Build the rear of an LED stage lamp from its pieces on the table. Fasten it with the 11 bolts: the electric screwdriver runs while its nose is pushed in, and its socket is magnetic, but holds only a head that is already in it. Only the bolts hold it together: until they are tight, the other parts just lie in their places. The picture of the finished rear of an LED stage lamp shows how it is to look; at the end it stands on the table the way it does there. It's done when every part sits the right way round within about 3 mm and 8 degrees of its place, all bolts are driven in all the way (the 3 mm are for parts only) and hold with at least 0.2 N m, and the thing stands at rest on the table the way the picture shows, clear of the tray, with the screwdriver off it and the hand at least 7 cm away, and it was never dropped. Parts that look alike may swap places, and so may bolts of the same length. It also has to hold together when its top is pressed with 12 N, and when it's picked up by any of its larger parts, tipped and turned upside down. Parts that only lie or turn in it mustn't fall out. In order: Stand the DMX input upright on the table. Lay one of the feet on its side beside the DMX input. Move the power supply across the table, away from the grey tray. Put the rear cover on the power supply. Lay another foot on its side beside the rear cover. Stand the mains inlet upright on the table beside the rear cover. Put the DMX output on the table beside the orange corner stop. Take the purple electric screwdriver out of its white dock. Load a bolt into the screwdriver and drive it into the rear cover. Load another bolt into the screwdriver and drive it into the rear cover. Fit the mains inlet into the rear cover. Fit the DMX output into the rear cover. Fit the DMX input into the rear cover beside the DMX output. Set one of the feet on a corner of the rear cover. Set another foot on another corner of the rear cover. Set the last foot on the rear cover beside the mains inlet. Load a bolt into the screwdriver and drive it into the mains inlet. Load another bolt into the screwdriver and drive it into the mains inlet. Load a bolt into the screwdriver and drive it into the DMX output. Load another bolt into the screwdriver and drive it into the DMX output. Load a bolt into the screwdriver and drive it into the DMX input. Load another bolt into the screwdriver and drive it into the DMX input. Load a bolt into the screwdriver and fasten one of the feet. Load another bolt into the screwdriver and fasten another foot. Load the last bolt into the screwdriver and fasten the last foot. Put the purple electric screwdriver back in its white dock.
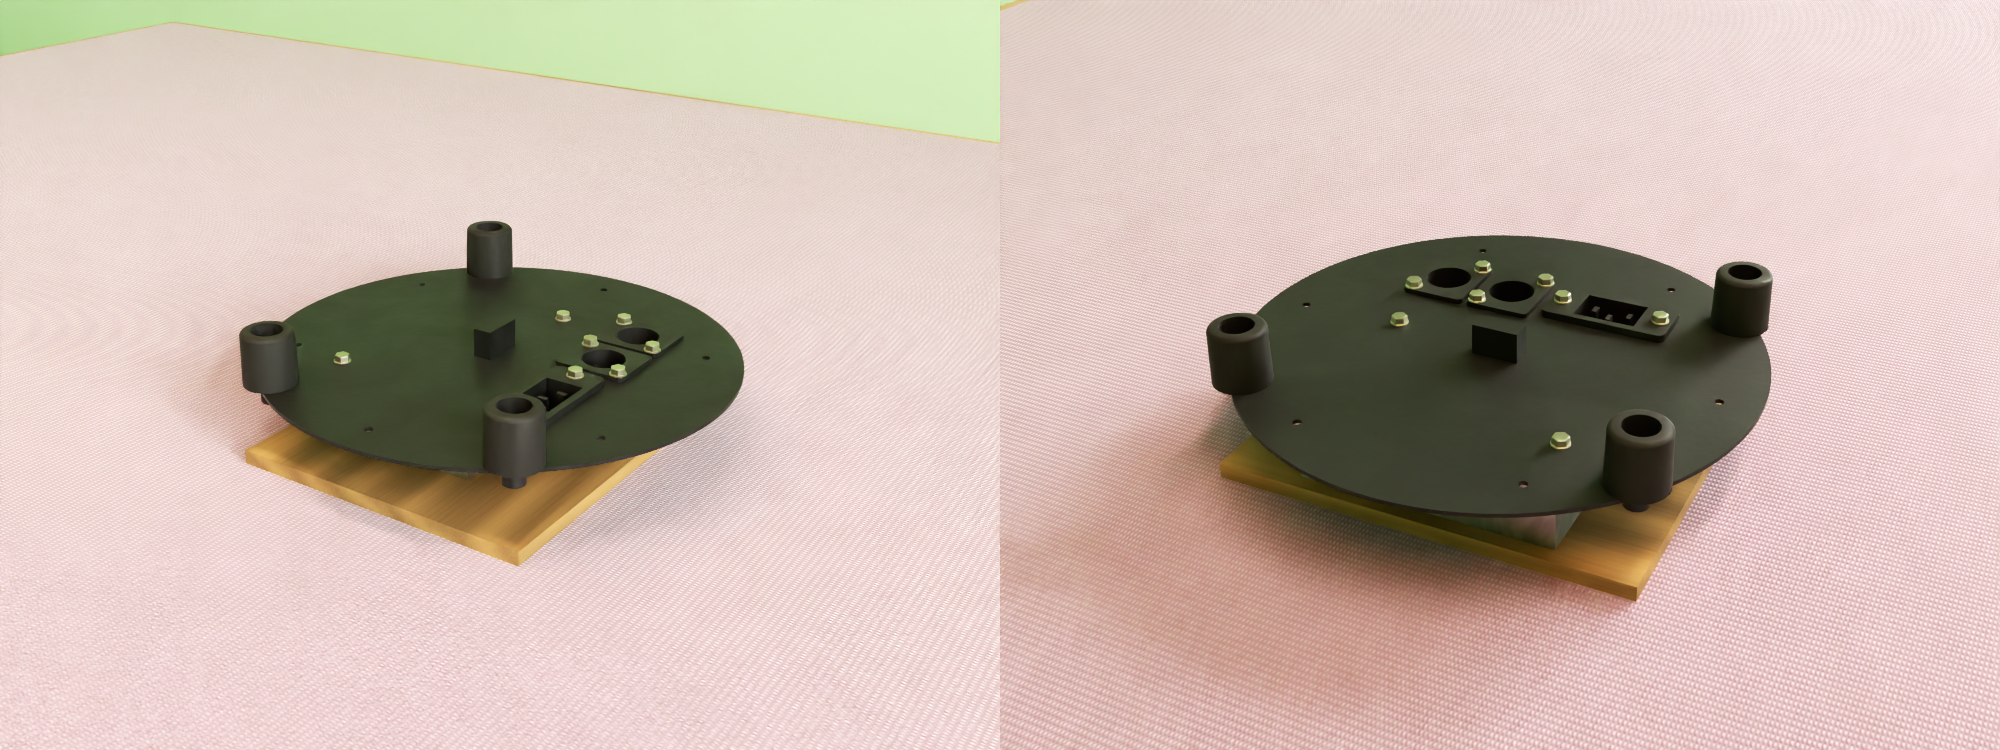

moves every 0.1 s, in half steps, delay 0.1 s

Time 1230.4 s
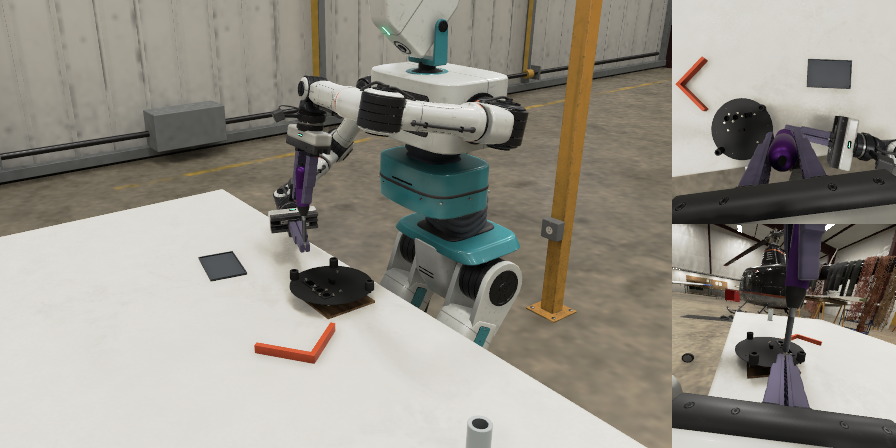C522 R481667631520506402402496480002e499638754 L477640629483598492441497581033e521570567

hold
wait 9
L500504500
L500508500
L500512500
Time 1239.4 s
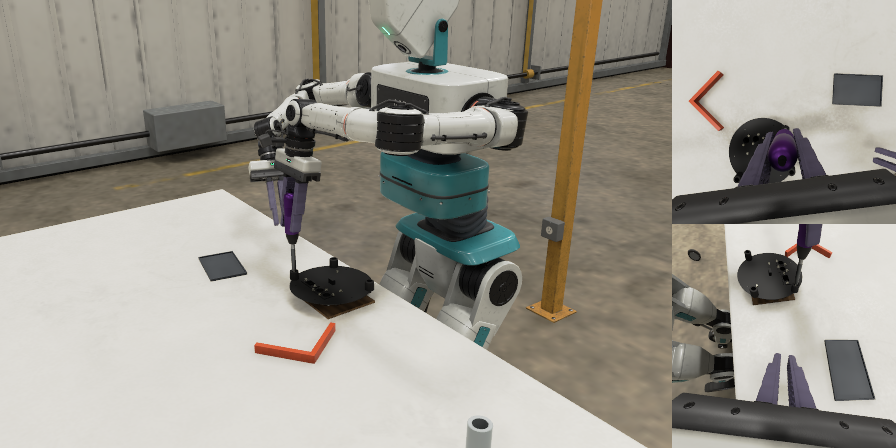C522 R464662659510579440403493475012e479599763 L471648606483598491441497581033e529576553

L500504500
L502504500
hold
L500500500
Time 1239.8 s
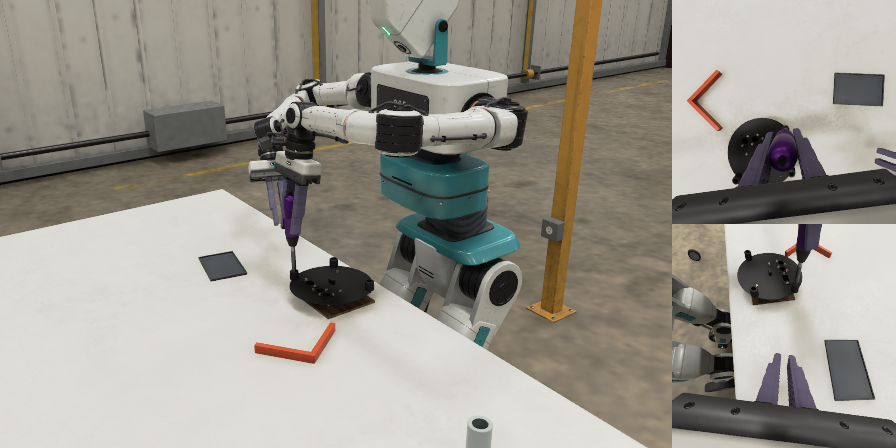C522 R464662659510579440403493475012e479599763 L471650606483598491441497581033e528577553

hold
hold
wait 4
L500500500
L500502500
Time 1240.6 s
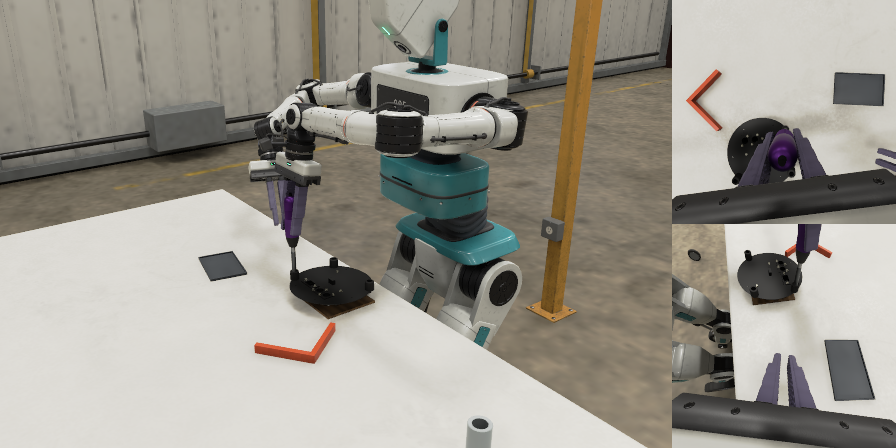C522 R464662659510579440403493475012e479599763 L471650606483598491441497581033e528577553

L500504500
L500504500
L500504500
L502506500
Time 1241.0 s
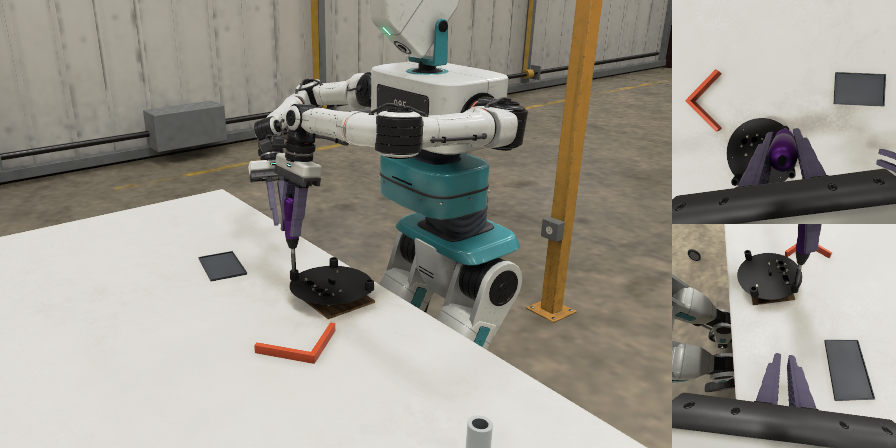C522 R464662659510579440403493475012e479599763 L471651606483598491441497581033e528577553

hold
hold
L500504500
hold
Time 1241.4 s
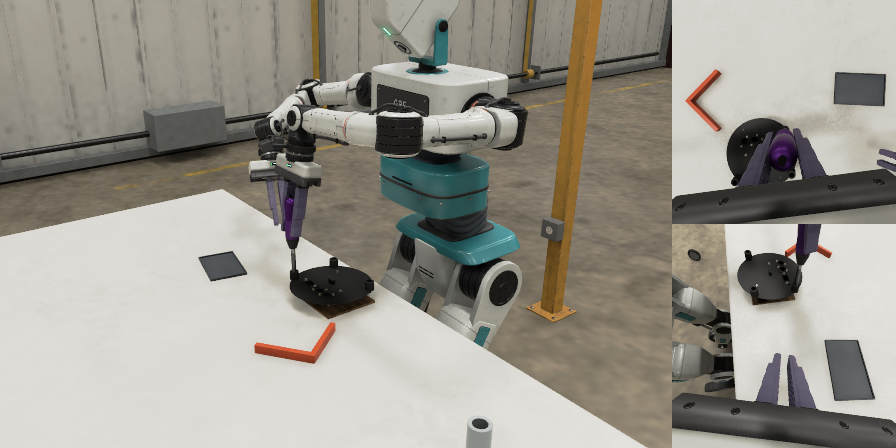C522 R464662659510579440403493475012e479599763 L471651606483598491441497581033e528577553

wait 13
L502506500
L501508502
L501510502
L502510500
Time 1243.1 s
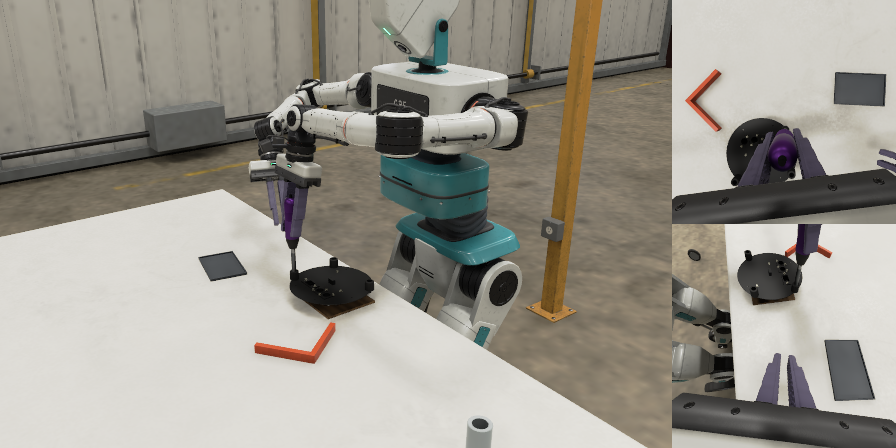C522 R464662659510579440403493475012e479599763 L471651606483598491441497581033e528578553

L500510500
hold
hold
L501510502
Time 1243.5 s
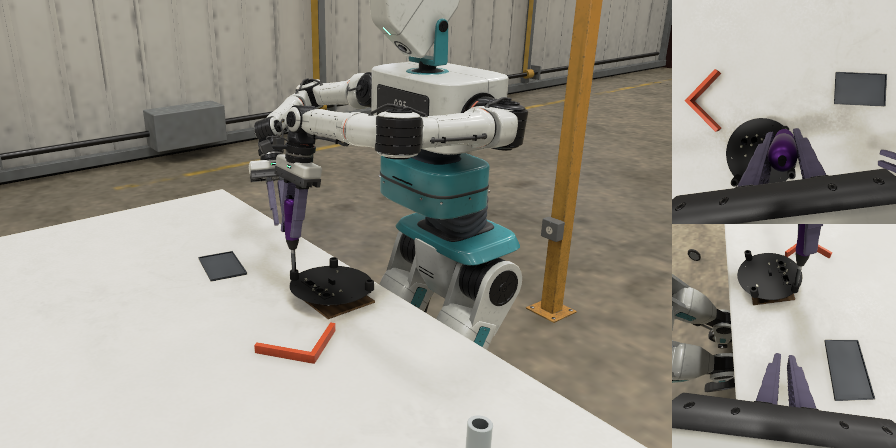C522 R464662659510579440403493475012e479599763 L471651606483598491441497580033e528578553

hold
L502510500
L502510500
hold
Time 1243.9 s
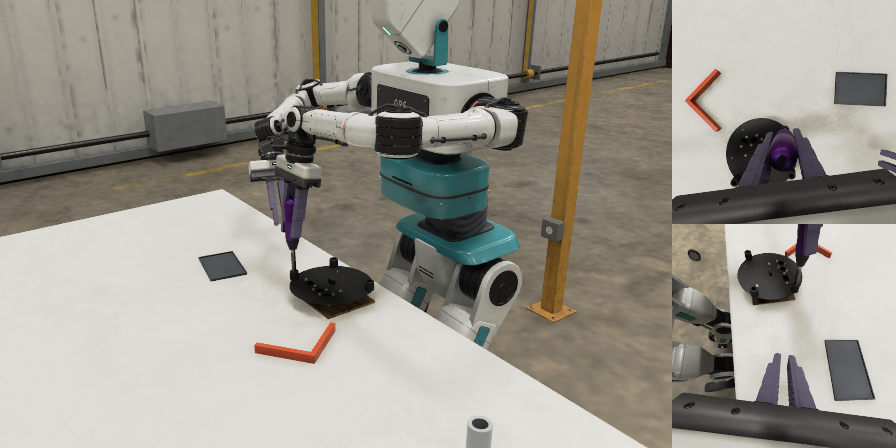C522 R464662659510579440403493475012e479599763 L471652606483598491441497581033e528578553

L502510500
L502512500
hold
hold
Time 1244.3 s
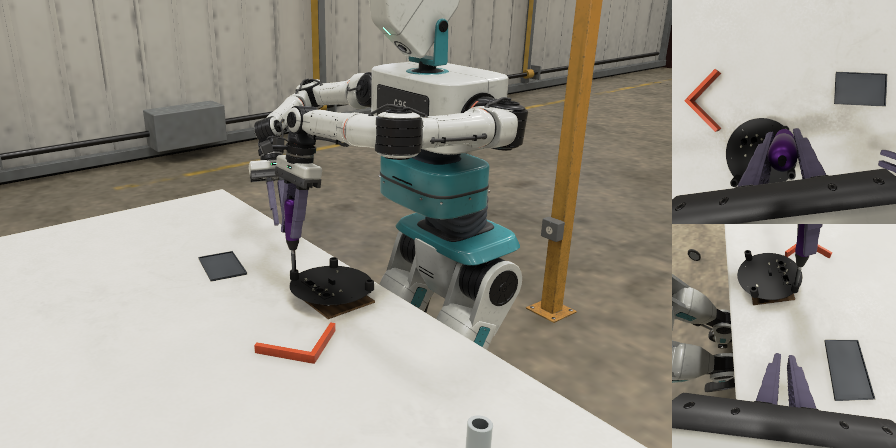C522 R464662659510579440403493475012e479599763 L471652606483598491441497581033e528578553

hold
hold
L500510502
L500512502
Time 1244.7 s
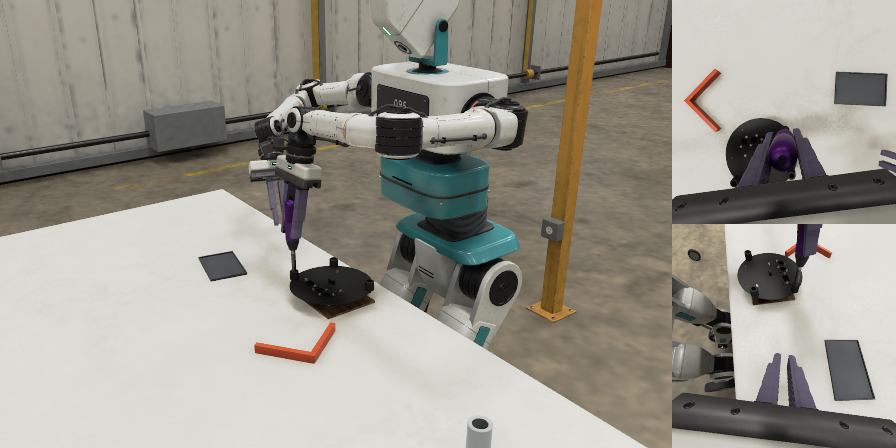C522 R464662659510579440403493475012e479599763 L471652606483598491441497580033e528578553

hold
L502512500
hold
hold
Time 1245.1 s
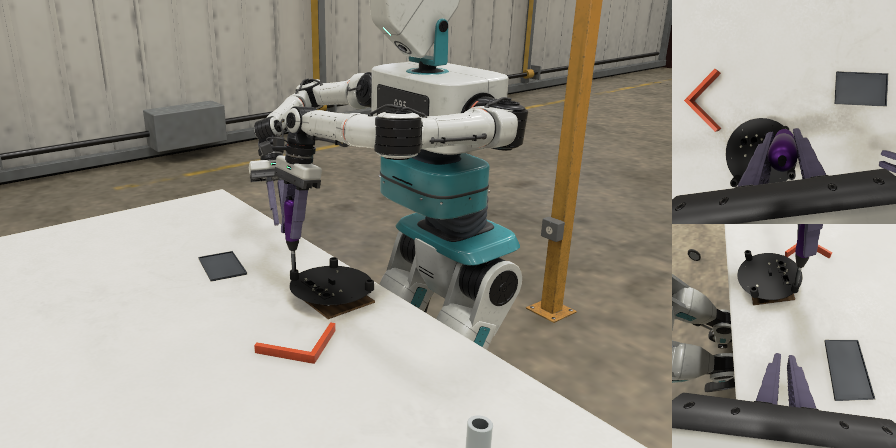C522 R464662659510579440403493475012e479599763 L471652606483598491441497581033e528578553

L502512500
L502514500
hold
hold
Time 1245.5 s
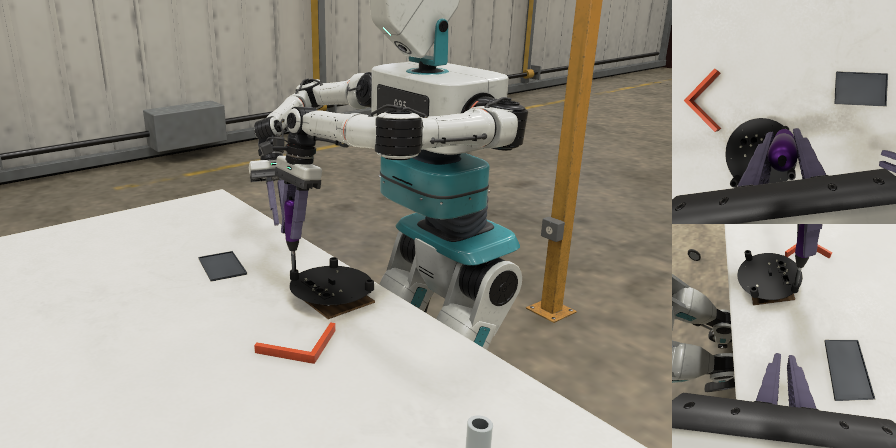C522 R464662659510579440403493475012e479599763 L471652606483598491441497581033e528578553

L502514500
hold
L502516500
hold
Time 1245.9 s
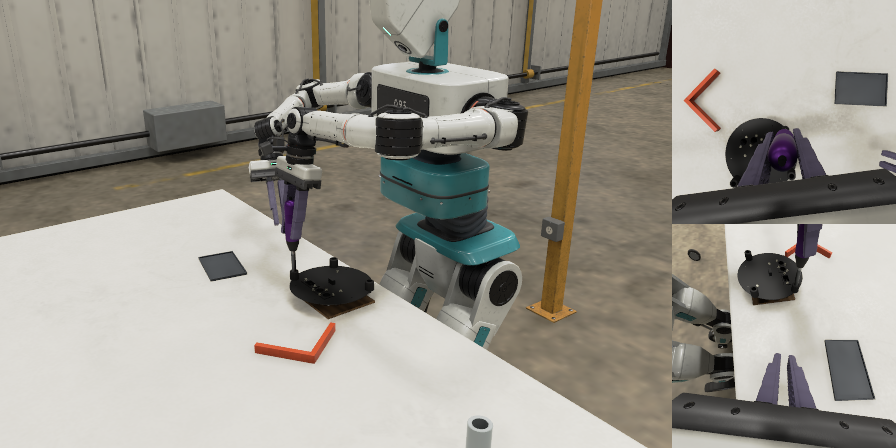C522 R464662659510579440403493475012e479599763 L471652606483598491441497581033e528578553

hold
hold
hold
hold
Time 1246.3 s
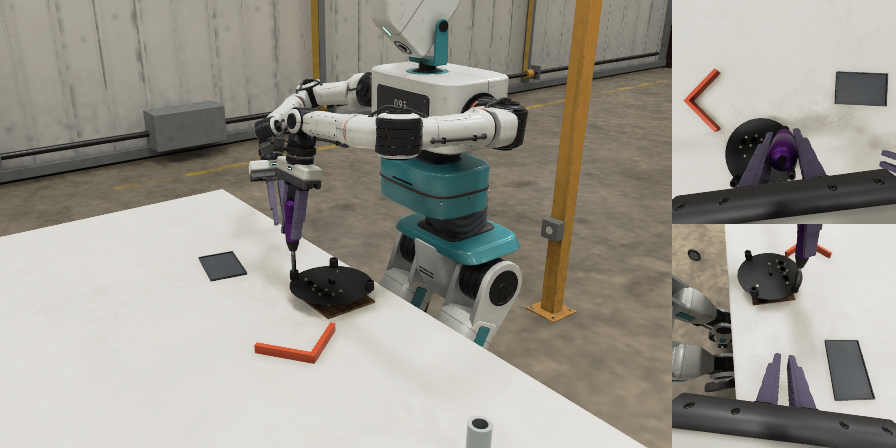C522 R464662659510579440403493475012e479599763 L471653606483598491441497581033e528578553

hold
hold
hold
hold
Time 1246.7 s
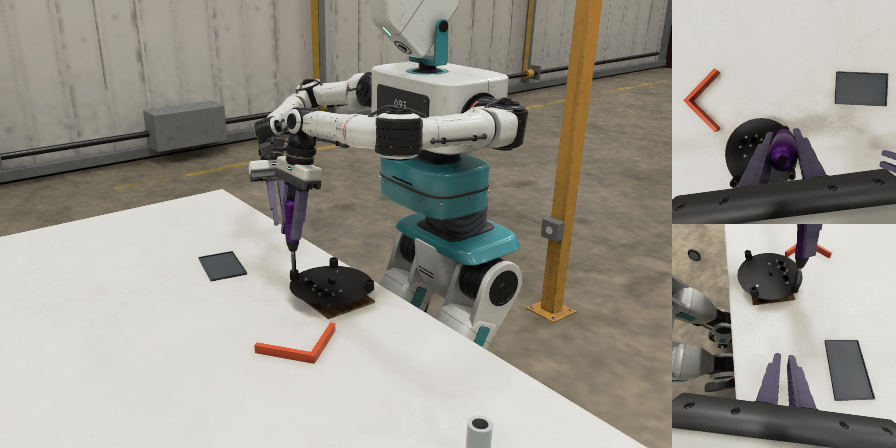C522 R464662659510579440403493475012e479599763 L471653606483598491441497581033e528578553

hold
hold
hold
hold
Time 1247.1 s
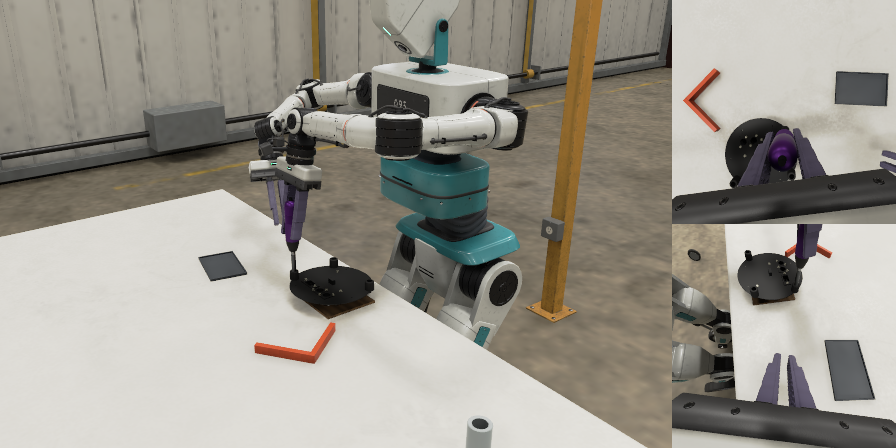C522 R464662659510579440403493475012e479599763 L471653606483598491441497581033e528578553

hold
hold
hold
hold
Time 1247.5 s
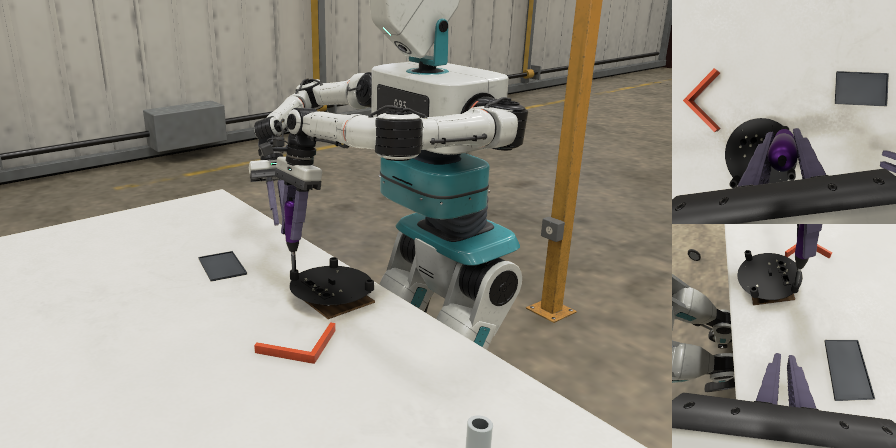C522 R464662659510579440403493475012e479599763 L471653606483598491441497581033e528578553

hold
hold
hold
hold
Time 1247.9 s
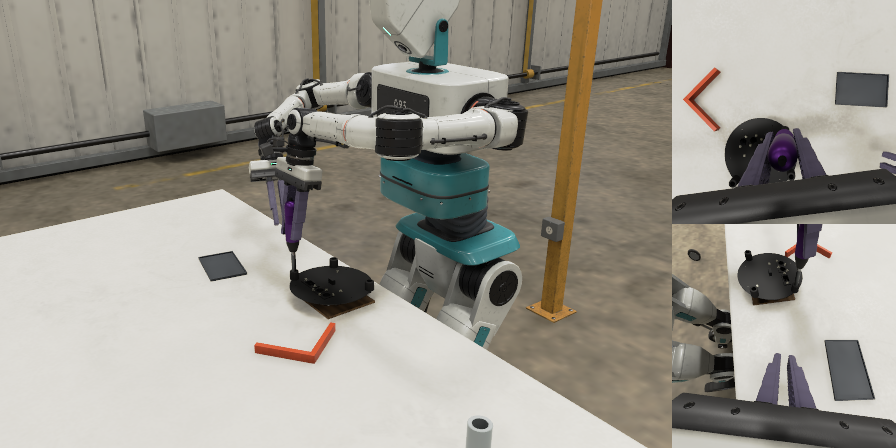C522 R464662659510579440403493475012e479599763 L471653606483598491440497580033e528578553

hold
hold
hold
hold
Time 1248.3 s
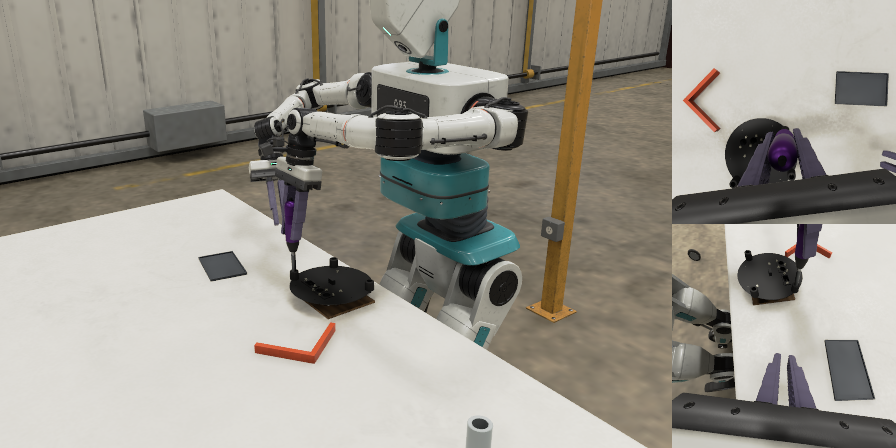C522 R464662659510579440403493475012e479599763 L471653606483598491441497581033e528578553

hold
hold
hold
hold
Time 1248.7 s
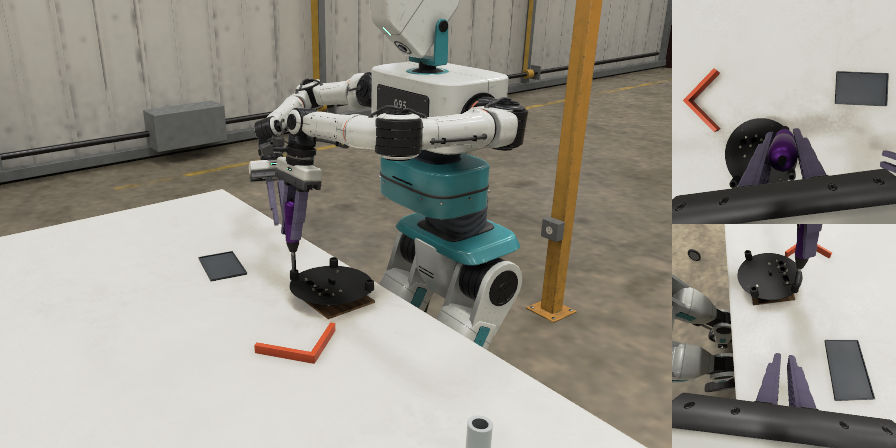C522 R464662659510579440403493475012e479599763 L471653606483598491441497581033e528578553

hold
hold
hold
hold
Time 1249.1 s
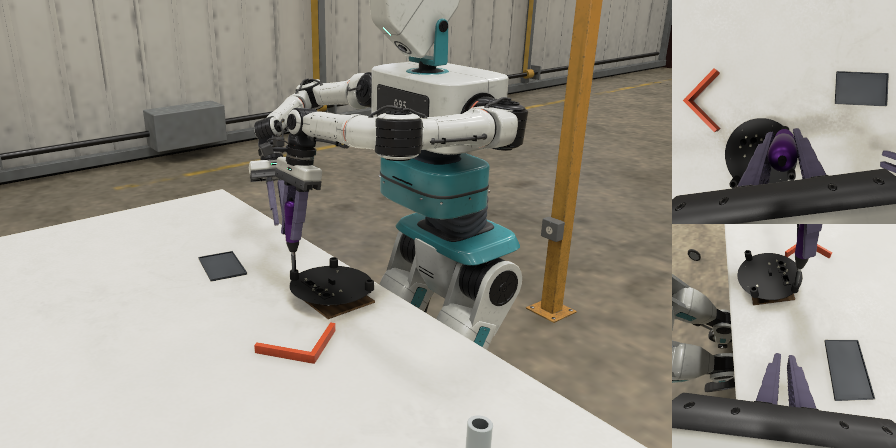C522 R464662659510579440403493475012e479599763 L471653606483598491441497581033e528578553

hold
hold
hold
hold
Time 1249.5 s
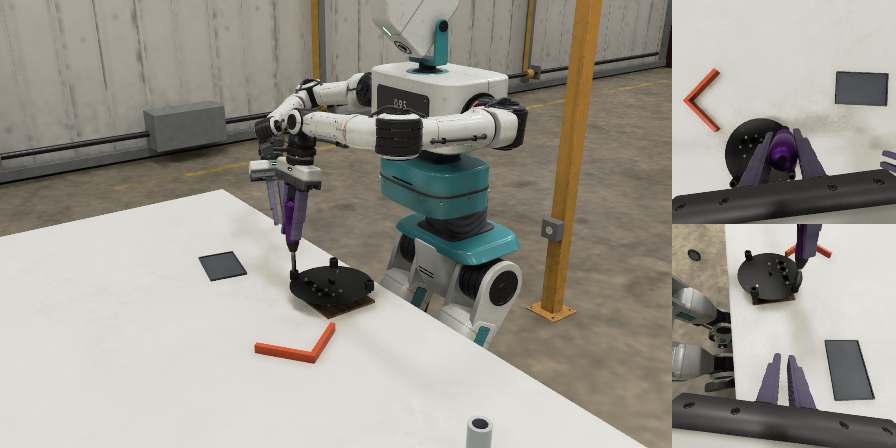C522 R464662659510579440403493475012e479599763 L471653606483598491441497581033e528578553

hold
hold
hold
hold
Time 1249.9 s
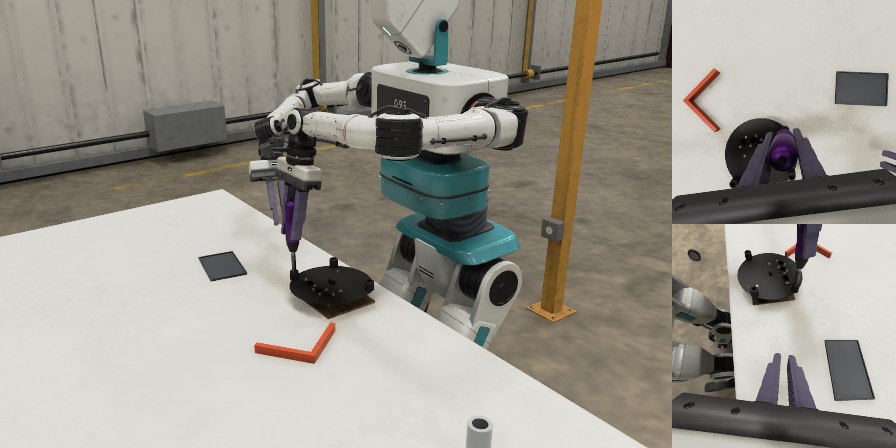C522 R464662659510579440403493475012e479599763 L471653606483598491441497581033e528578553

hold
hold
hold
hold
